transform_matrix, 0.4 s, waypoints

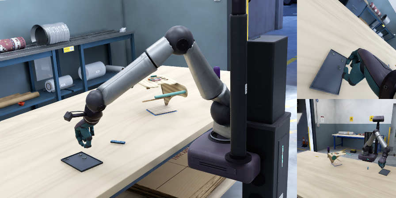R 478 358 49, -1 0 -100, 96 -28 -1, 2, tips 18 34 107, 18 60 108, 6 43 74, -10 40 66, -22 39 59. Base. Camera -556 1250 622, 60 -75 -28, -79 -60 -6
matrix: 0.281 0.960 -0.006 0.478 0.960 -0.281 0.002 0.358 0.001 -0.006 -1.000 0.049; gripper: 0.002; thumb: 0.018 0.034 0.107; index: 0.018 0.060 0.108; middle: 0.006 0.043 0.074; ring: -0.010 0.040 0.066; little: -0.022 0.039 0.059
base: 0.000 0.000 0.000

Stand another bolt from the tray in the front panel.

matrix: 0.682 0.732 -0.006 0.473 0.732 -0.682 -0.007 0.359 -0.009 0.001 -1.000 0.036; index: 0.018 0.059 0.108; middle: 0.006 0.044 0.075; ring: -0.010 0.040 0.065; little: -0.022 0.040 0.059
